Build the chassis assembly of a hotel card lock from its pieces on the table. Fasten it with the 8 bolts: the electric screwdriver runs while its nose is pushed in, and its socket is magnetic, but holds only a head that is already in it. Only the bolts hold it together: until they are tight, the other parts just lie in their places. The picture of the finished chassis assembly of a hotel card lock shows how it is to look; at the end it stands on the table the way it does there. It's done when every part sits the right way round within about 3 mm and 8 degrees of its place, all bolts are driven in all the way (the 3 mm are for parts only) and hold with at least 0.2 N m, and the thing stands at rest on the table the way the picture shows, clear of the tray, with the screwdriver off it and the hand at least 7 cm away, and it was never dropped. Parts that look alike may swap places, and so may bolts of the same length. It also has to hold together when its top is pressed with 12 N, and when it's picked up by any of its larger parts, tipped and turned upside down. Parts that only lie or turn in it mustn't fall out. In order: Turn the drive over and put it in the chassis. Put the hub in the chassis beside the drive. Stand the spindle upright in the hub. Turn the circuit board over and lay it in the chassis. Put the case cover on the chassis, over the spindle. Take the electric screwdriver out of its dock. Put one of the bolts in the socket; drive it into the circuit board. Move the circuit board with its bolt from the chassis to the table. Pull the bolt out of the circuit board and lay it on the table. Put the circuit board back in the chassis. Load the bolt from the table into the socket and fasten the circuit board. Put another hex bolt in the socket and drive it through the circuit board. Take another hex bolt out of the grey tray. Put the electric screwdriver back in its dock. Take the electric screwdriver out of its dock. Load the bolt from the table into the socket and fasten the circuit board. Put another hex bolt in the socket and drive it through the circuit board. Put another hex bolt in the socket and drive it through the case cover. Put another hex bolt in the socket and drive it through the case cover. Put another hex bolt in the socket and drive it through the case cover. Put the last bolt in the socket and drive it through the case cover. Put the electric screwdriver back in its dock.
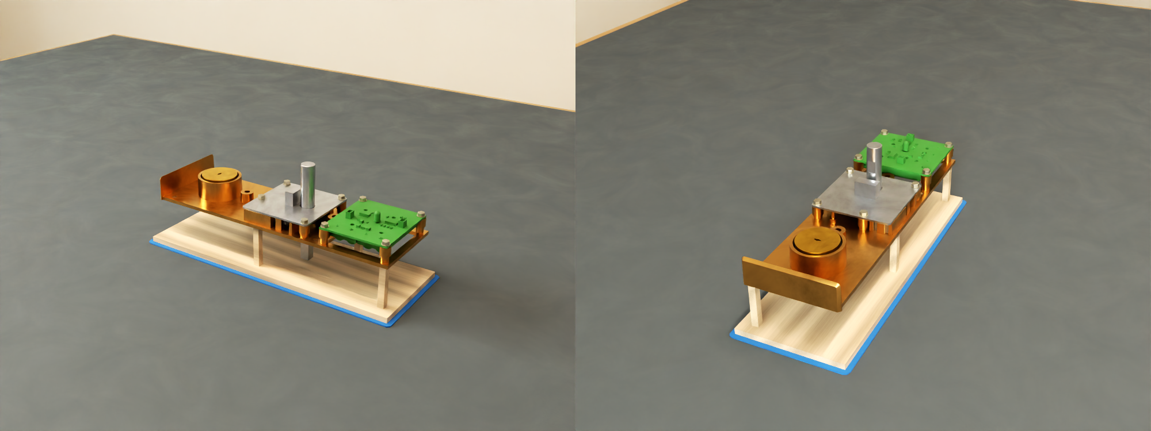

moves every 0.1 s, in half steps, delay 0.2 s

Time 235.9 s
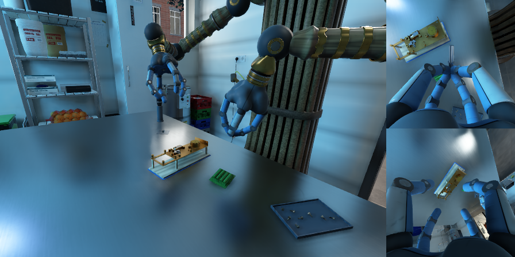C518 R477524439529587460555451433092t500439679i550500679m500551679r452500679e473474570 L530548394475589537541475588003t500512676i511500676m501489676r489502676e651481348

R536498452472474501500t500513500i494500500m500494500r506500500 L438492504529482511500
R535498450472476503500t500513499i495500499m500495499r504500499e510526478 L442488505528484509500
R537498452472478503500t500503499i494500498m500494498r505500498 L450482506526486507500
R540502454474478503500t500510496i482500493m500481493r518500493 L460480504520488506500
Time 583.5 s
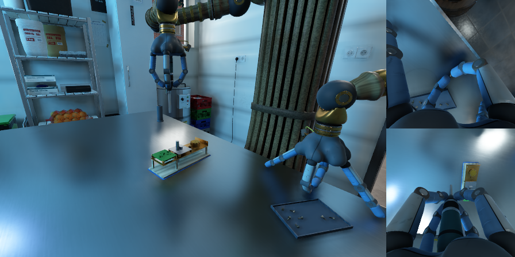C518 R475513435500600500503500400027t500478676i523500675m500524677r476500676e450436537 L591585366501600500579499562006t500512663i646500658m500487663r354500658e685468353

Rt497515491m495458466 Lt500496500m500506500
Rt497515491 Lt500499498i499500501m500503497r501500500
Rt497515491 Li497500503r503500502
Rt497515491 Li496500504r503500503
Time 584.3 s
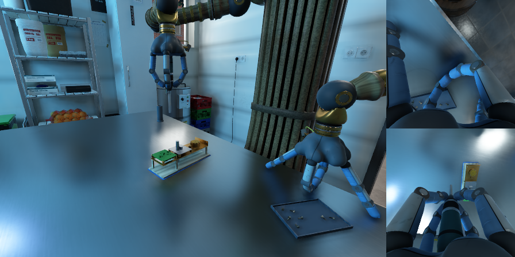C518 R475513435500600500503500400027t500478676i523500675m500524677r476500676e450436537 L591585366501600500579499562000t500509662i641500662m500490663r361500664e685468353

Rt497515491 Li496500503
Rt497515491 Li495500503r499500499
Rt497515491
Rt497515491
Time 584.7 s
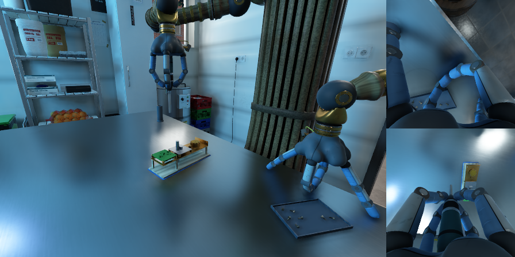C518 R475513435500600500503500400027t500478676i523500675m500524677r476500676e450436537 L591585366501600500579499562000t500509662i637500665m500490663r363500665e685468353

Rt497515491
Rt497515491
Rt497515491
Rt497515491 L500498502
R504498499498504498500t497515491 L500490502
R507500495495508495500t497515491 L500480502
R510504490492514491500t497515491 L500466502
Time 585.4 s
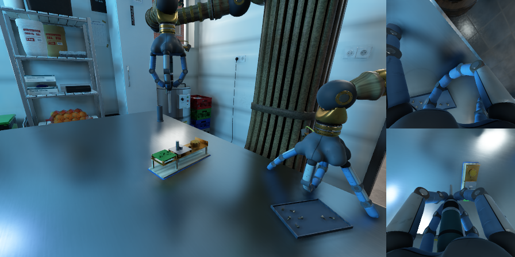C518 R475513435500600499502499400027t500478676i523500675m500524677r476500676e450436537 L591584366501600500579499562000t500509662i635500666m500490663r364500666e685468353

R513506485488518488500t497515491 L496452501502500502500
R519508482485524485500t497515491 L489436496507500505500i500500501e507460482
R520508480482528481500t497515491 L483424495512502508500
R520510476482528481500t497515491 L476420492517502513500
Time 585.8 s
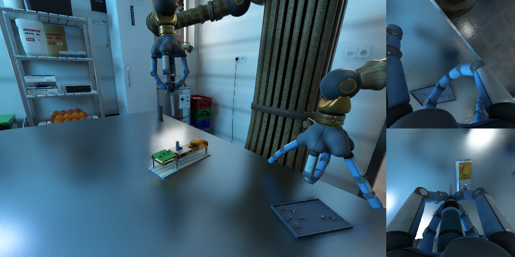C518 R479515431509599490488492401027t500478676i523501675m500524677r476500676e452443540 L590574366499600502579499562000t500509662i635500666m500490663r364500666e687462351

R520510476482526481500t497515491 L472424491523500516500
R522508475484526479500t497515491 L467434490526500519500
R522510475483526477500t497515491e524554520 L463448487527500521500i500500499
R522510475485526476500t497515491 L459466488529500523500
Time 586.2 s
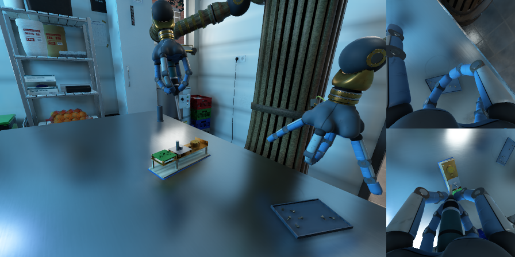C518 R483518424520595475466483408027t500478676i523501675m500524677r476500676e457456546 L584558364488598518579498561000t500509662i634500667m500490663r364500666e691453349

R522510477485526476500t497515491 L458480486531500523500i500500499
R522510475487526474500t497515491 L458490486529500525500
R520510476487524474500t497515491 L458496486529500525500
R520510476489524474500t497515491 L460498485529500523500i500500501
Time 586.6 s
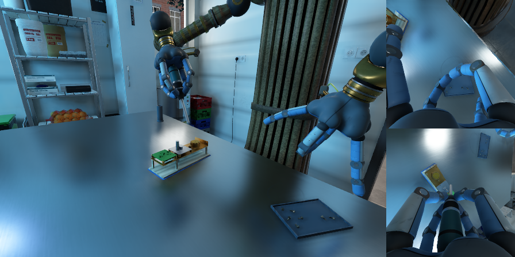C518 R488520417531587461445483419027t500478676i523501675m500524677r476500676e463469550 L574552362473588538580498560000t500509662i634500666m500490663r364500666e692456351

R522510477488522472500t497515491 L458496486529500523500
R524510477490522469500t497515491 L459494488529500523500m500502498
R522512477490522469500t497515491e539550503 L459490490529500523500
R522512475490520471500t497515491 L459484490529500523500
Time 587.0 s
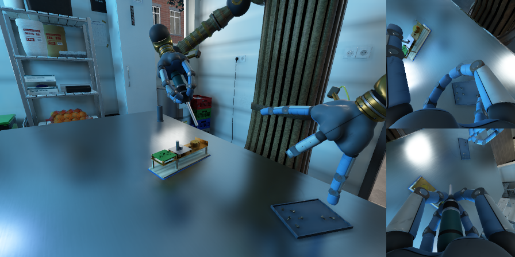C518 R493523411541575448428491431027t500478676i523501675m500524677r476500676e473482552 L565551359459571557580498559000t500509662i634500667m500490663r364500666e687468355

R520512476492518469500t497515491 L459480490529500523500
R522510475492518467500t497515491 L459478490529498523500e450544506
R522510475494518469500t497515491 L459478490529498523500
R524510475494516469500t497515491 L457474490527500523500m500502499
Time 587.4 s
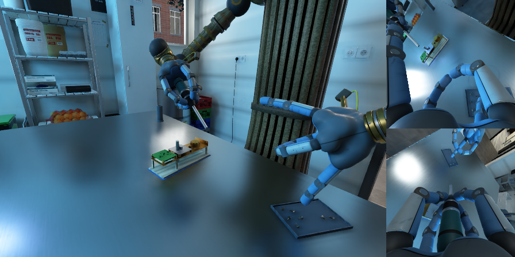C518 R498526404549560437419506442027t500478676i523501675m500524677r476500676e482492552 L556546356449549571581499559000t500509662i634500667m500490662r364500666e678479357

R522512475493514467500t497515491i479503487 L458472492527500523500
R522512475493514465500t497515491 L457472490529500521500
R522512475495512464500t497515491 L459472490529500521500
R524512475495512464500t497515491 L462476493524500520500
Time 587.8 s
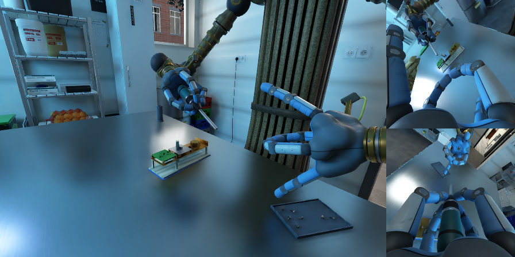C518 R503528398555544429416525451027t500478676i523501675m500524676r476500676e493503549 L546539353443523579581500559000t500509662i634500667m500490663r364500666e665488358

R524512475495510464500t497515491r539508471 L469480496521498516500e445516499
R522512475495508464500t497515491 L477484498514498511500
R524512475497508464500t497515491 L486490501507500507500
R524514475497506464500t497515491r538508472 L494494503505500503500
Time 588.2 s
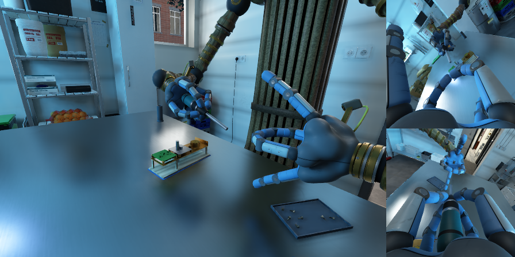C518 R508531391559525424423547456027t500478676i523501675m500524676r476501676e505510543 L539534351441503581581500559000t500509662i634500667m500490663r364500666e654492359

R522512475497504466500t497515491
R520510478498504470500t497515491r539508471e524514469 L500498502
R519508482497504474500t497515491
R512506489498504480500t497515491
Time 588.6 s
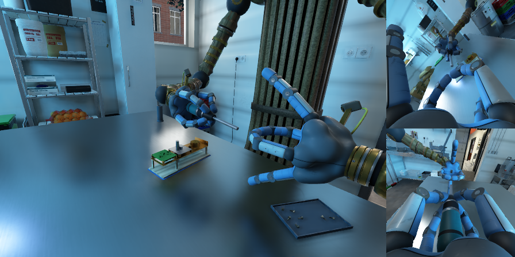C518 R513534385561507421437564457027t500478676i523501675m500524676r476501676e513515536 L538534351441500581581500559000t500509662i634500667m500490663r364500666e652492359

R507504495500502488500t497515492m496459467r539508472
R504500499t497515492
Rt497515491
Rt497515491r538507472
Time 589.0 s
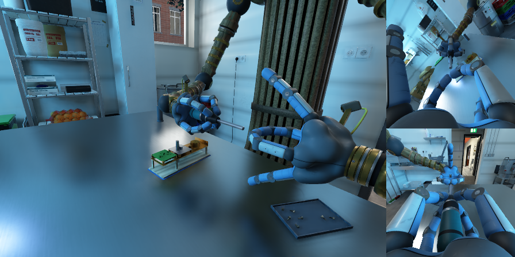C518 R515535383560500420443570457027t500478676i523501675m500524677r476501676e516517533 L538534351441500581581500559000t500509662i634500667m500490663r364500666e652492359

Rt497515491
Rt497515491
Rt497515491
Rt497515491
Rt497515491
Rt497515491 Lt500499500
Rt497515491
Rt497515491
Rt497515491
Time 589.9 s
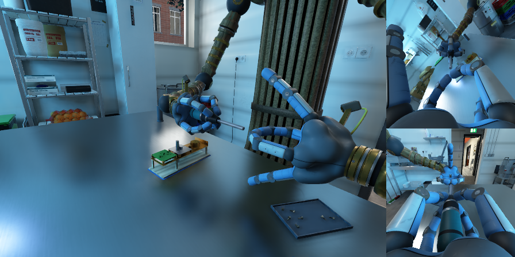C518 R515535383560500420443570457027t500478676i523501675m500524677r476501676e516517533 L538534351441500581581500559000t500509663i634500667m500490663r364500666e652492359

Rt497515491
Rt497515491
Rt497515491 Lt500498499
Rt497515491
Rt497515491
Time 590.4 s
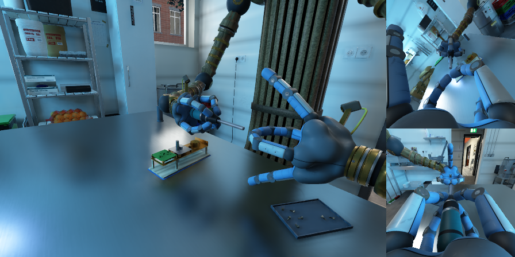C518 R515535383560500420443570457027t500478676i523501675m500524677r476501676e516517533 L538534351441500581581500559000t500509663i634500667m500490663r364500666e652492359

Rt497515491
Rt497515491
Rt497515491
Rt497515491
Rt497515491
Rt497515491i478504488
Rt497515491
Rt497515491
Rt497515491
Rt497515491i478503487
Rt497515491r539506471
Rt497515491
Rt497515491r538506472
Rt497515490
Rt497515491
Rt497515491
Rt497515491
Rt497515491
Rt497515491
Rt497515491
Rt497515491m497458466
Rt497515491
Rt497515491m497459467
Rt497515491r539506471
Rt497515491
Rt497515491
Rt497515491r538506472
Rt497515491
Rt497515491 Lm500502499
Rt497515491m496458466r539506471 Lt500498498
Rt497515491
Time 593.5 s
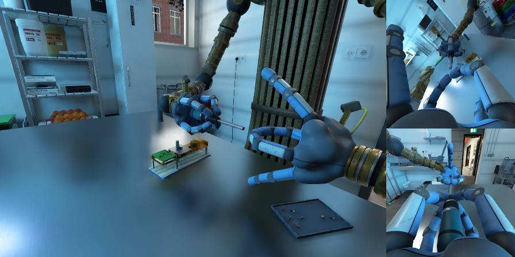C518 R515535383560500420443570457027t500478676i523501675m500524676r476501676e516517533 L538534351441500581581500559000t500509663i634500667m500490663r364500666e652492359

Rt497515491m496459467r538506472
Rt497515491 Lt500499499
Rt497515491
Rt497515491r539506471
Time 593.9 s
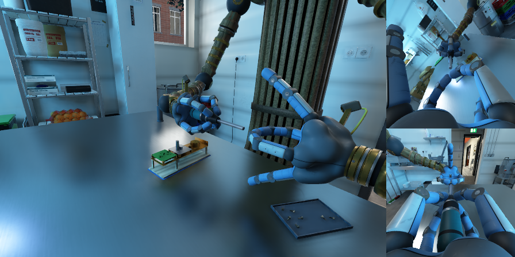C518 R515535383560500420443570457027t500478676i523501675m500524676r476501676e516517533 L538534351441500581581500559000t500509662i634500667m500490663r364500666e652492359

Rt497515491
Rt497515491r538506472
Rt497515491
Rt497515491 Li501500499m500503498
Rt497515491r539506471 L494498511t500495496i499500500m500508494
Rt497515491 L485500519t500492494i497500502m500513490r499500499
Rt497515491 L481500526t500490491i492500505m500516487r502500501
